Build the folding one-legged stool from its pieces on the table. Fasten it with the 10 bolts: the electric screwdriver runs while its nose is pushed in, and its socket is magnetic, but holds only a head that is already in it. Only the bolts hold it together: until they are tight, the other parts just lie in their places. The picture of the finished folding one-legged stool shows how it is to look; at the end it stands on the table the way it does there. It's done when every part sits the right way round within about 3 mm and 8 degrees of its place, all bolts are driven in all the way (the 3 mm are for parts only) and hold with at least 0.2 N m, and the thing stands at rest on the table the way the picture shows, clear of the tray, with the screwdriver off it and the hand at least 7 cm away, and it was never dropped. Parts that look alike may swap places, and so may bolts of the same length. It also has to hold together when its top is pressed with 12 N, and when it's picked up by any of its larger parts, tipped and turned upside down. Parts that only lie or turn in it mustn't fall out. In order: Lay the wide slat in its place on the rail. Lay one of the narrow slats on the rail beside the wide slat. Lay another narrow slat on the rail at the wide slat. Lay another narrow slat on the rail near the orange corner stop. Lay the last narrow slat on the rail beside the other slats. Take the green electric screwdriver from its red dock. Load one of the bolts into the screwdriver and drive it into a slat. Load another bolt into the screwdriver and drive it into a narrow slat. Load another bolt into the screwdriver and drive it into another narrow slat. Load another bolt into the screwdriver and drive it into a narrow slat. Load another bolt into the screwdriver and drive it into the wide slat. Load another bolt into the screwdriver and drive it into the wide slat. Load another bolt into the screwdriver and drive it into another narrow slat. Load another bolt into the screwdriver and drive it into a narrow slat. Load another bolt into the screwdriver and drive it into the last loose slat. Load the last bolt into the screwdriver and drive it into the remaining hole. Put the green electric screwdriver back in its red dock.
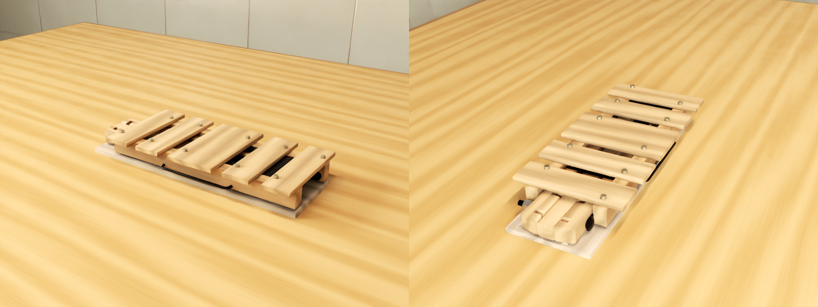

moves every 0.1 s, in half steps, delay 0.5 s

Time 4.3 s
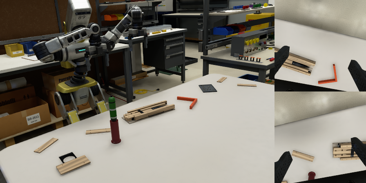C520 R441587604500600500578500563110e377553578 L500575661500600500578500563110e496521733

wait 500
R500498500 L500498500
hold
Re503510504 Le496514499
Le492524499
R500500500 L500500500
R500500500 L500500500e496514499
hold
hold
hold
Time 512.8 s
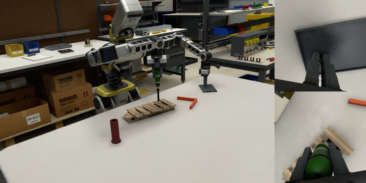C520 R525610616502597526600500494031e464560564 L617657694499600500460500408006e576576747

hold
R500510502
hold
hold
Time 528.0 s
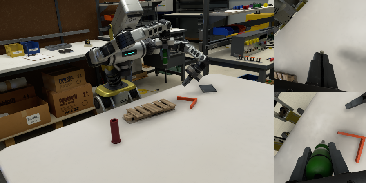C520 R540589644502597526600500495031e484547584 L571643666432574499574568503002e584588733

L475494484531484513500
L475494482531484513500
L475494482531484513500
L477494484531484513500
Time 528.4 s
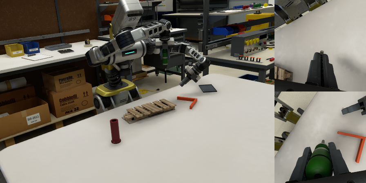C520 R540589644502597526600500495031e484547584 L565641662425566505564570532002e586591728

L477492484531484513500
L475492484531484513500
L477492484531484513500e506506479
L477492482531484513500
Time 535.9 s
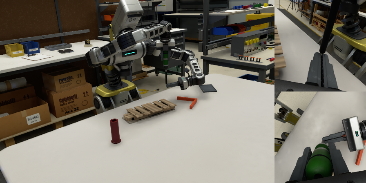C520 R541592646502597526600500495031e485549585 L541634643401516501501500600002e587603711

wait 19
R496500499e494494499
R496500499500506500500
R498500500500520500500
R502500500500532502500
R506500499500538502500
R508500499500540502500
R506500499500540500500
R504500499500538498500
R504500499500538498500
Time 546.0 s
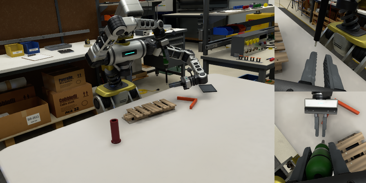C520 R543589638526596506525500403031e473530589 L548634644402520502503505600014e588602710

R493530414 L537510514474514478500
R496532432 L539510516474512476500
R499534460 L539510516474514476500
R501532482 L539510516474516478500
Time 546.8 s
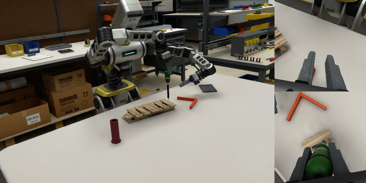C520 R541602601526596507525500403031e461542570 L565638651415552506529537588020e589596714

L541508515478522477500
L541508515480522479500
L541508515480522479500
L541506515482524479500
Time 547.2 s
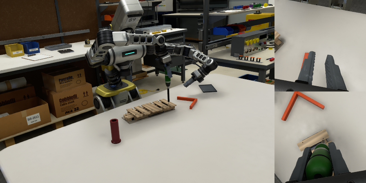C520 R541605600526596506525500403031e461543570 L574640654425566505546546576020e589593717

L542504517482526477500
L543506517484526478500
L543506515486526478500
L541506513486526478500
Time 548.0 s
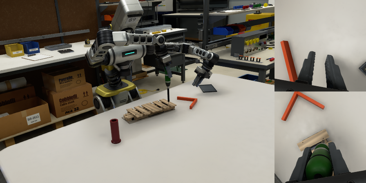C520 R541605601526596506525500403031e461543570 L593643661454589506583541537020e588590723

L539508514488526480500
L537514512489524482500
L525526506492516487500
L513532504495508493500
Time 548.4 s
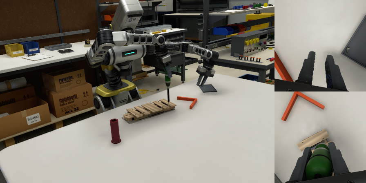C520 R541605601526596506525500403031e461543570 L602644664470595504595529515020e587588726

L505522503
L500508502
hold
hold
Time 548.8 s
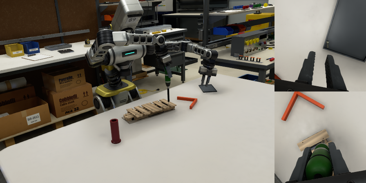C520 R541605601526596506525500403031e461543570 L609648666482598501598519500020e586587729

hold
hold
hold
hold
hold
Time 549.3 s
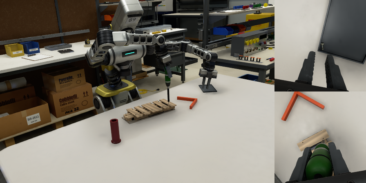C520 R541605601526596506525500403031e461543570 L609650666482598500598518499020e586587730

hold
hold
hold
hold
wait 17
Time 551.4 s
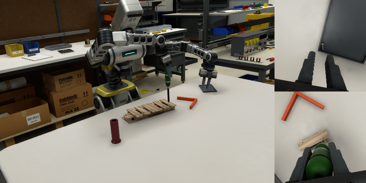C520 R541605601526596506525500403031e461543570 L609650666482598500598518499020e586587730

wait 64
L500500502
R504500501 L500504510
R508502501 L499508516
R508504501 L499510520
R506504501 L499512518
R504504501 L501512516
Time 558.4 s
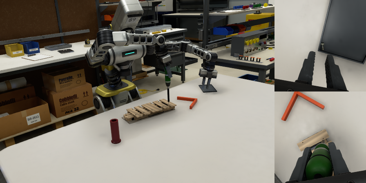C520 R541605601526596506525500403031e461543570 L609650666482598500598518499020e586587730

R502504500 L502512510
R500504500 L501512506
R500504500 L501512504
R502502498 L500510502
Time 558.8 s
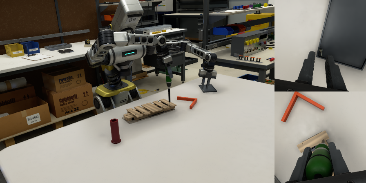C520 R543606601526596506525500403031e462544570 L609652670482598500598518499020e584586732

L500508500
R502498502 L500506500
R501498506 L500504500
R496498503
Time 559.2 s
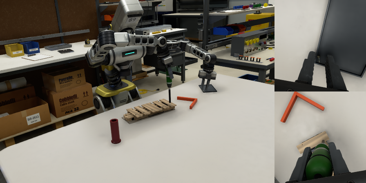C520 R543607601526596506525500403031e463544570 L609655672482598500598518499020e584586733

R493498497 L500500500500500500480
R497498494
R501500496
R504500501
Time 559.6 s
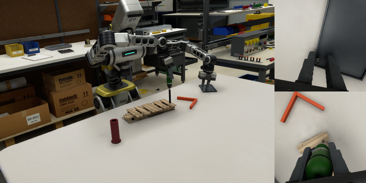C520 R543607601526596506525500403031e463544570 L609656672482598500598518499020e584587733

R503498506
R501500504
R498500498
hold
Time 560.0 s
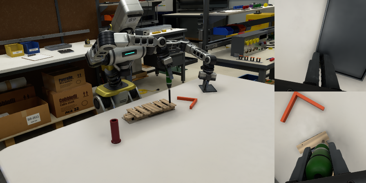C520 R543607600526596507525500403031e462545569 L609656672482598500598518499006e584587733

hold
hold
hold
hold
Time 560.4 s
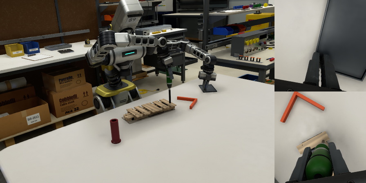C520 R543608601526596506525500403031e463544570 L609656672482598500598518499006e584587733

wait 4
R500502500 L500494502
R500506500 L505486505
R500512500 L512484510
R500514500 L519494517
R500516500 L517506517
R500516500 L510514510
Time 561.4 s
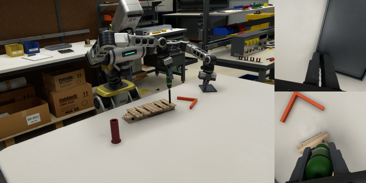C520 R543608601526596507525500403031e463545570 L609656672482598500598518499006e584587733

L503512504
hold
R500512500
L500502498
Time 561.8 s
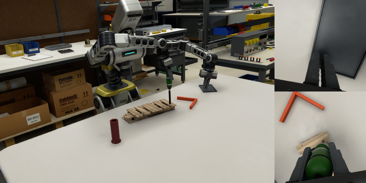C520 R543609601526596506525500403031e463545569 L612654675482598500598518499006e584586734

hold
R500512498
hold
hold
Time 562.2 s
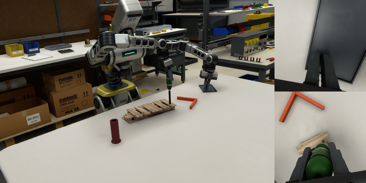C520 R543610601526596506525500403031e463545569 L612656675482598500598518499006e584586734

hold
hold
R500512500
hold
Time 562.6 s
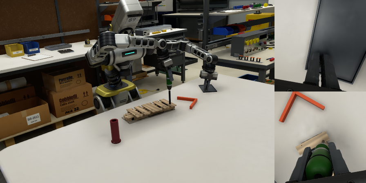C520 R543610601526596507525500403031e463546569 L612656675482598500598518499006e584586734

hold
R500512498
hold
hold
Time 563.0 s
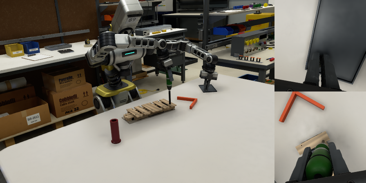C520 R543610601526596506525500403031e463546569 L612656675482598500598518499006e584586734

hold
hold
hold
R500512498
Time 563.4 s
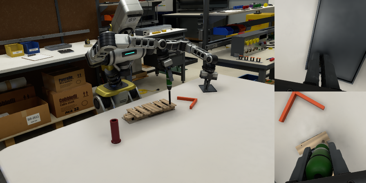C520 R543610601526596507525500403031e463546569 L612656675482598500598518499006e584586734

hold
R502512498
hold
hold
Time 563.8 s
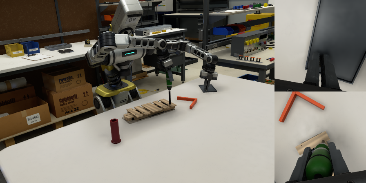C520 R543610601526596507525500403031e463546569 L612656675482598500598518499006e584586734

R500512500
hold
hold
hold
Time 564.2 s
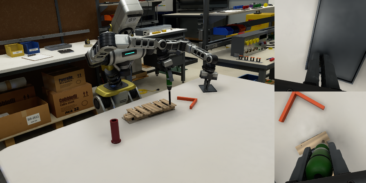C520 R543611601526596507525500403031e464546569 L612656675482598500598518499006e584586734

hold
hold
R500512498
hold
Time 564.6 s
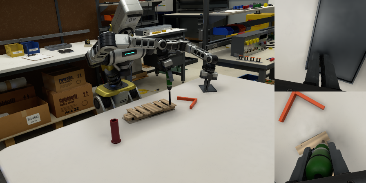C520 R543611601526596507525500403031e464546569 L612656675482598500598518499006e584586734

hold
hold
hold
hold
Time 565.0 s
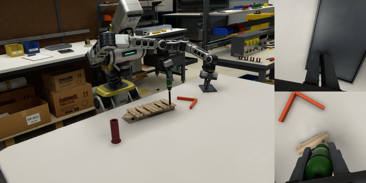C520 R543611601526596507525500403031e464546569 L612656675482598500598518499006e584586734

hold
hold
hold
hold
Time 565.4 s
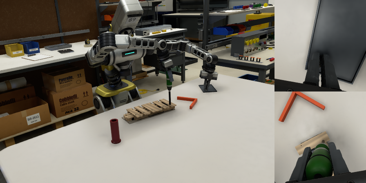C520 R543611601526596507525500403031e464546569 L612656675482598500598518499006e584586734

hold
hold
hold
hold
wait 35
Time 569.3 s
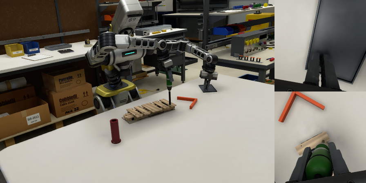C520 R543611601526596507525500403031e463546569 L612656675482598500598518499006e584586734

hold
hold
hold
hold
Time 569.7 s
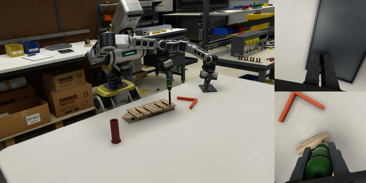C520 R543611601526596507525500403031e463546569 L612656675482598500598518499006e584586734

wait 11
L502500500500500500514
L502500500500500500510
L500500500
hold
R498506498 L500492500500500498500
R498496498 L500478498497500496500
R498492498498498500500 L501468492495500493500
R500492500498494500500 L500466486489502486500
R500482500498492502500 L499472482486502480495
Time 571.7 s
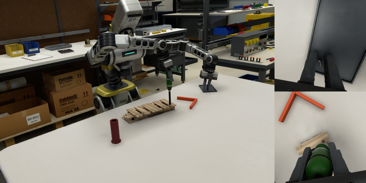C520 R543611601526596507525500403031e463546569 L612656675482598500598518499016e584586734

R500464500 L497482482484500480500
R500462500500500500500 L500500488487500486500
R500472500500504500500 L499518494
R502490500500504500500e497488507 L500522498
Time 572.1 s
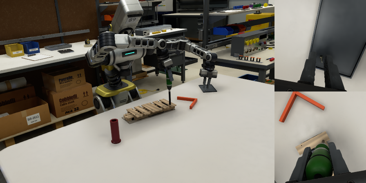C520 R543610601526596507526500404031e463546569 L612651674487599497599513499016e582584737

R502508502500506500500 L500512500500500498500
R500514500
L500500500500500500500
hold
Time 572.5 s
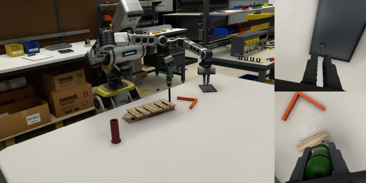C520 R543604601525596507528500404031e462544570 L612649671499599488600501497011e580581740

hold
hold
hold
hold
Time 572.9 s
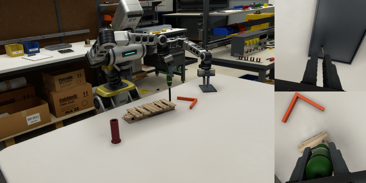C520 R543605601525597506525500403031e463543571 L612651671500599488600500497011e580581740

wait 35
L499496504
L500482510502500500500
L504464522
L511452539506500499500
L515444554508500501500
L517440562508498501500
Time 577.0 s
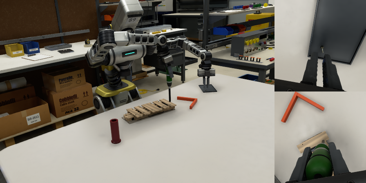C520 R543605601525597506525500403031e463543571 L612651671499599488600500497011e580581740

L515440564510498500540
L515444562510498500540e480488524
L514456556508500501540
L509480543506500501540
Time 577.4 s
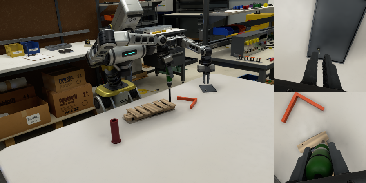C520 R543605601525597506525500403031e463543571 L614642679500600492600500497011e577577745

L507498527504500499529
L504504513
hold
hold
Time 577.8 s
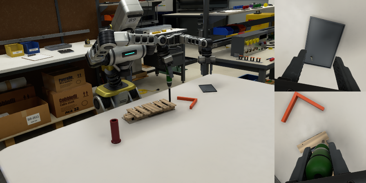C520 R543605601525597506525500403031e463544571 L617630692500600498600500498071e573574750

hold
hold
hold
hold
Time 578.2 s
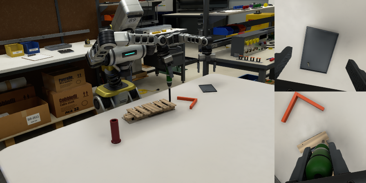C520 R543605601525597506525500403031e463543571 L618630695500600499600500498100e572573751

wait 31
L499502496500498500460
L497512482494492499460
L496522464486488498460
L493530448479482497460
L489536437477478496460
L486542429473476497487
L486544431473478497494
L487546435475478496500
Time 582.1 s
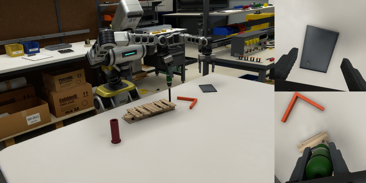C520 R543605601525597506525500403031e463543571 L618632693500600496600500502060e572573750

L489546445477480496500
L492544467486488498500
L498538488494496499500
hold
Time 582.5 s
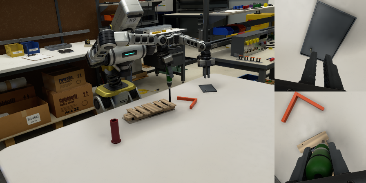C520 R543605601525597506525500403031e463543571 L616640679505598479598499518011e573574749

L500506500
hold
hold
hold
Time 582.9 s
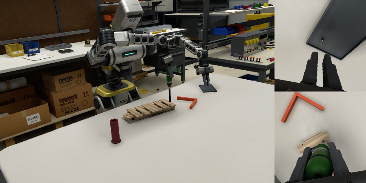C520 R543605601525597506525500403031e463543571 L614650670510594468596500529011e575576747

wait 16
L500504502
L500514502
L498520502
L498522500
L500518500
L500514502
